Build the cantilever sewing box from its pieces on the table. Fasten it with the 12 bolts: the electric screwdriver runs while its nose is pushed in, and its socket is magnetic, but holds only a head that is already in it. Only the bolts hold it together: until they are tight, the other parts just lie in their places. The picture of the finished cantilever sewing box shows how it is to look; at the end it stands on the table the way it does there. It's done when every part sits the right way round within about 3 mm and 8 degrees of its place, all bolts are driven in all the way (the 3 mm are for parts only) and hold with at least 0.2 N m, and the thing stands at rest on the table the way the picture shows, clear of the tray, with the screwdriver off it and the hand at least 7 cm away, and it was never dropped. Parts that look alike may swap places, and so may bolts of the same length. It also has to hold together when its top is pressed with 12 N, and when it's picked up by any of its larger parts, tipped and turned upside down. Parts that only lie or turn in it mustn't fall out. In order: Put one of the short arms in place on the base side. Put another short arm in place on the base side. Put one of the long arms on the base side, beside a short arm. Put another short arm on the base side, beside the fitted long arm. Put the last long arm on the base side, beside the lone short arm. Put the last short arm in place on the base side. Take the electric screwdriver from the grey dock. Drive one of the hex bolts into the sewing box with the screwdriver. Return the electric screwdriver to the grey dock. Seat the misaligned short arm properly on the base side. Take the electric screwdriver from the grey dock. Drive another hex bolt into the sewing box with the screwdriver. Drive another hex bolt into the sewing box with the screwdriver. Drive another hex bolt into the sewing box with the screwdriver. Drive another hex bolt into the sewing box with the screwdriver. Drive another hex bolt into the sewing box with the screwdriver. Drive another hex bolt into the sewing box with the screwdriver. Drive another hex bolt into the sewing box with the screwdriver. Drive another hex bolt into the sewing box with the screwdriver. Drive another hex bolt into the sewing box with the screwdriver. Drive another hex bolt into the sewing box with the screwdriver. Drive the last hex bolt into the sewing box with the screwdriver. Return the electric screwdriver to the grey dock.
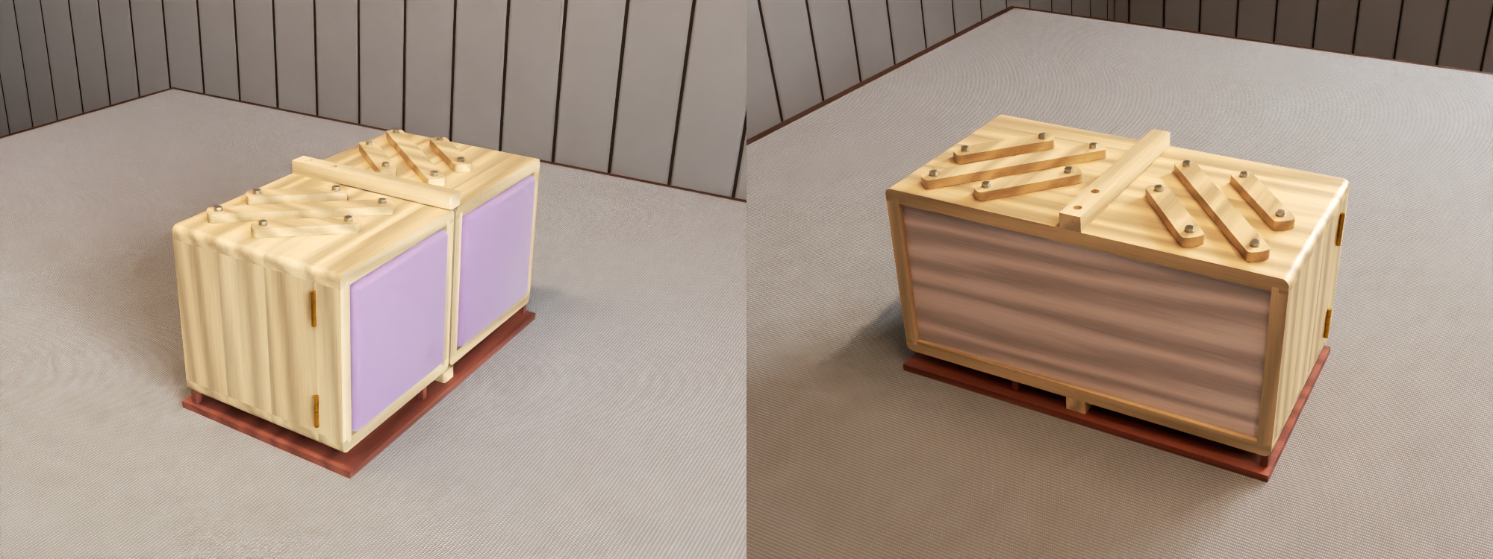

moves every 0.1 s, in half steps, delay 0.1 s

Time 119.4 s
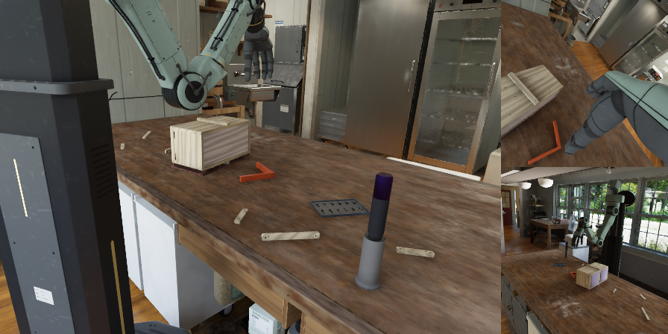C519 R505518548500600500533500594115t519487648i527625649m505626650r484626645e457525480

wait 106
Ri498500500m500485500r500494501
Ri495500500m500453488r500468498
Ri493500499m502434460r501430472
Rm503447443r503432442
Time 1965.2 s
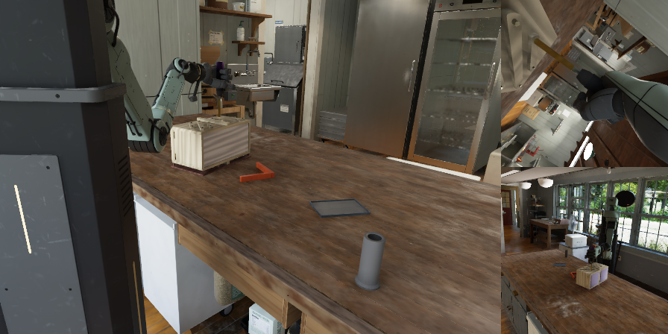C519 R489527598599508512487506599000t544576623i527550577m507548577r487545571e427559487

R502510501i501507493
R503514502
Rm500503497
hold
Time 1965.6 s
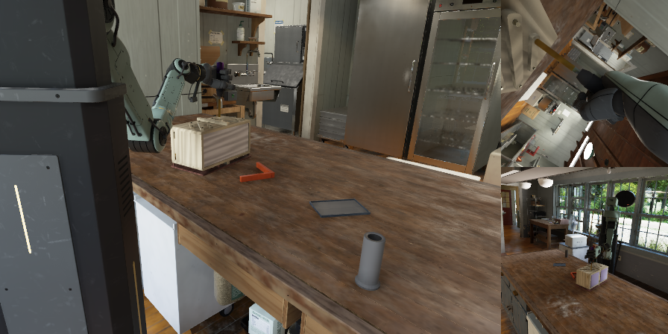C519 R489528598599508513487506599000t544576623i527550577m506549578r487545571e427559487

R500504500
R497502501
R497502501
R500506500
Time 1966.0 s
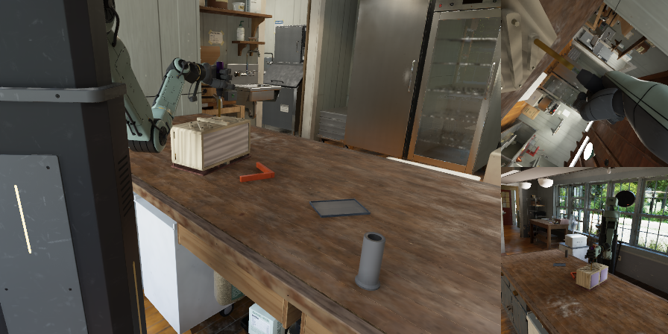C519 R489527598599508512487506599000t544576623i527550577m507548577r487545571e427559487

R503510499m501503497
R503514499
hold
hold
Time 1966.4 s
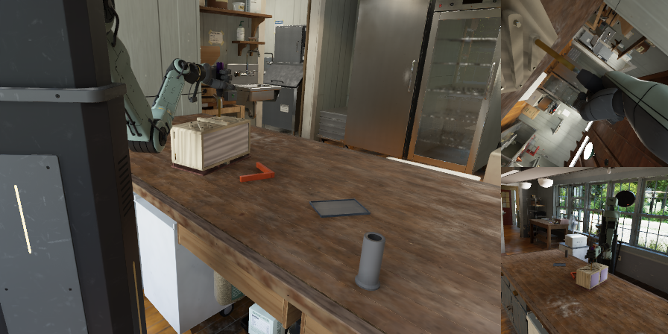C519 R489528598599508512487506599000t544576623i527550577m507548578r487545571e427559487

R502504501
R499500502
Rm500503497
hold
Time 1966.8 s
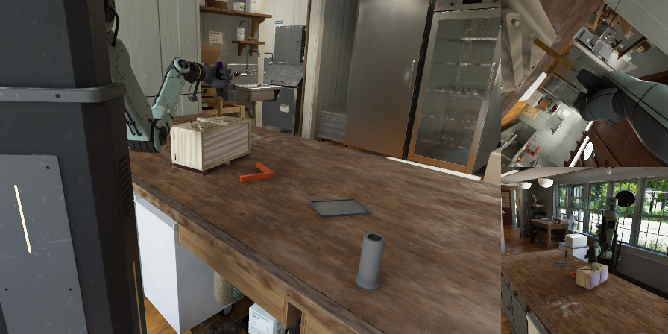C519 R489527598599508512487506599000t544576623i527550577m507548577r487545571e427559487

R503510499
R504514500
hold
hold
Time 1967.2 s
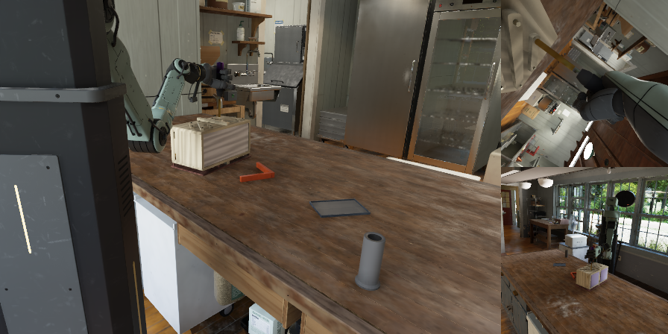C519 R489528598599508513487506599000t544576623i527550577m507549578r487545571e427559487

hold
hold
hold
hold
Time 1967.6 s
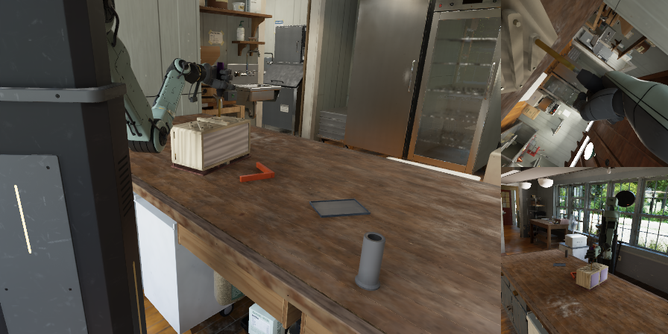C519 R489528598599508512487506599000t544576623i527550577m507548577r487545571e427559487

Rm499503497
hold
R502506501
R502502501i500507494r499502498
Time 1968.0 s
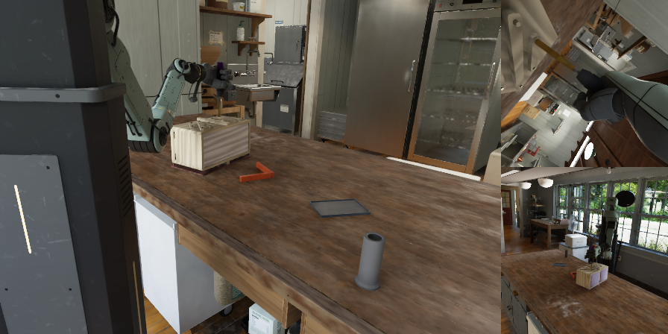C519 R489528598599508512487506599000t544576623i527550577m506548577r487545571e427559487

R500496500m500503497
R498490499
R496482500
R493474500i501507494
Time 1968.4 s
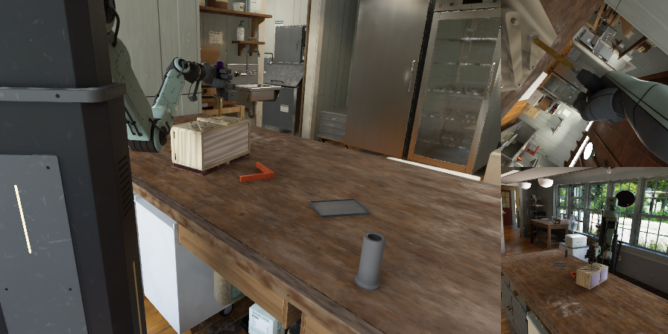C519 R489527598599507512488507599000t544576623i527550577m507548577r486545571e427559488

Rm501503497r500502498
R498494499
Rr501502497
hold
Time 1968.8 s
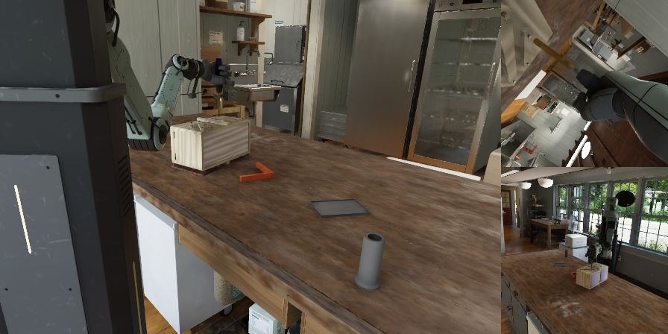C519 R488524598599506512488507599000t544576623i527550577m507548577r486545571e427558488

hold
hold
hold
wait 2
Rr499502498
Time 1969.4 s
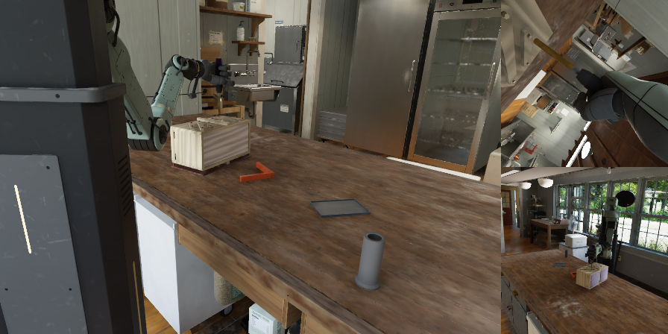C519 R488524598599506512488507599000t544576623i527550577m507548577r487545571e427558488

Ri501507493m499503497
hold
hold
hold
hold
hold
hold
Rr500502497
Rm501504496
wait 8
Rm499504497
hold
hold
Rr500502498
hold
hold
hold
hold
Rm501503496
hold
hold
hold
hold
hold
hold
Rm500504497
hold
R503490492499502502500r500502497
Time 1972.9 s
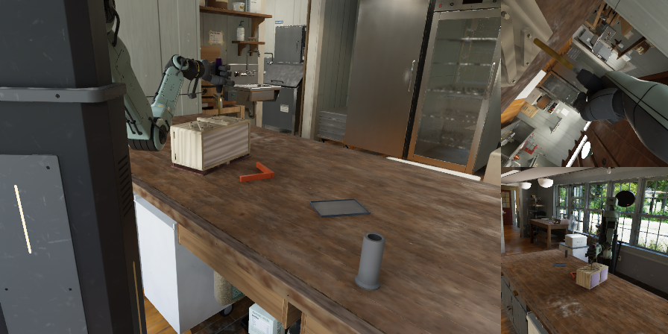C519 R488524598599506512488507599000t544576623i527550577m507548577r487545571e427558488

R512472472499504502500
R522458450500506504500i500507494m499504496
R530458429498510503500
R535466418498512503500
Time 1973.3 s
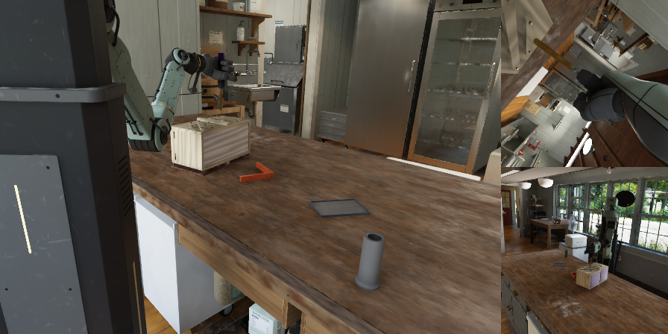C519 R491517591599507509491507599000t544576623i527550577m507548577r487545571e428558488

R538476413498512503500
R539482411498512503500
R541488408498514503500
R540494405498514503500
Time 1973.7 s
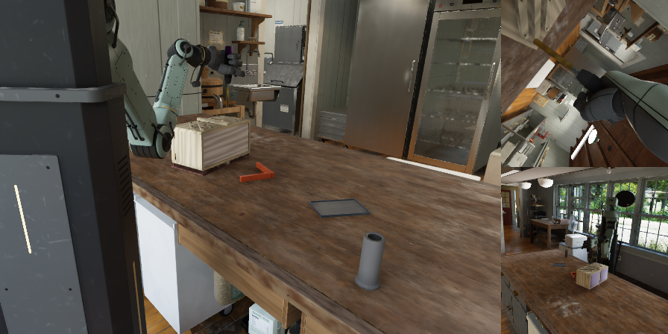C519 R500513571600508501499509600000t544576623i527550577m507548577r487545571e431562483

R539498407498514503500
R541502408498514503500i501507493m501504496
R541502408498514503500
R540502409498514503500
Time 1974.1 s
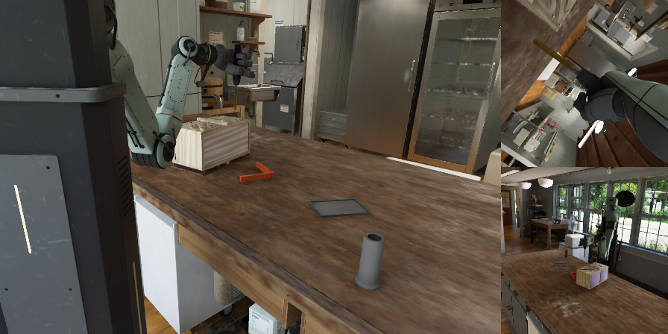C519 R509512550599510492507511599000t544576623i527550577m507548577r487545571e434566475

R538506408499514502500
R541508408501514503500
R541506408500514504500
R539506407498514503500m500504497
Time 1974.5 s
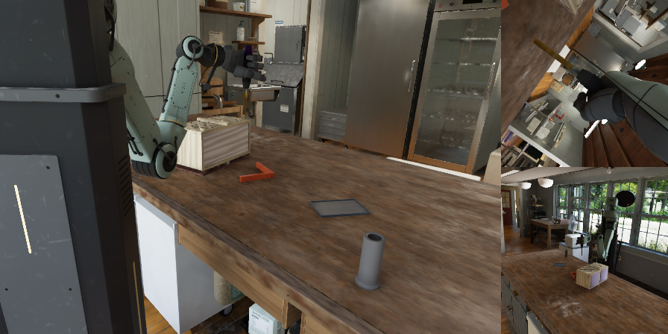C519 R518514529598511483516511598000t544576623i527550577m507548577r487545571e437570467

R538508406499514502500
R537510407501512503500
R537510407501512503500
R536510409499512502500r499502498
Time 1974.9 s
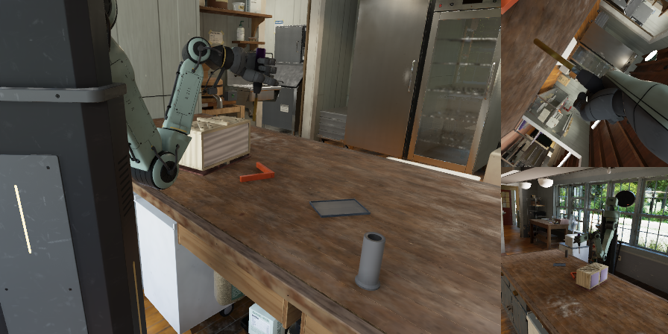C519 R526516508596512474524512596000t544576623i527550577m507548577r487545571e440574458

R533510412500512500500
R533510412502512501500
R536514409501514503500m499504496
R537516407499514502500r500502498
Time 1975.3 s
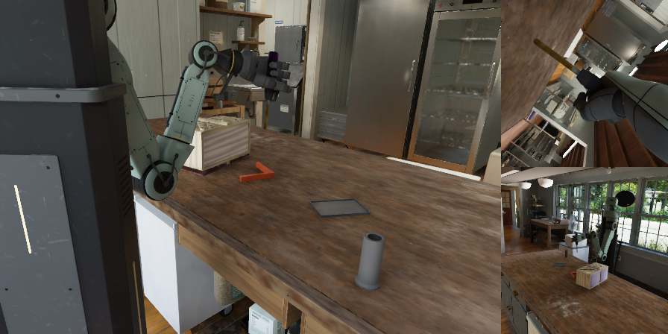C519 R534518488593512466532512594000t544576623i527550577m507548577r486545571e441577448

R536512409500512500500
R534510408502512501500
R534510408502512501500
R534512408500512500500
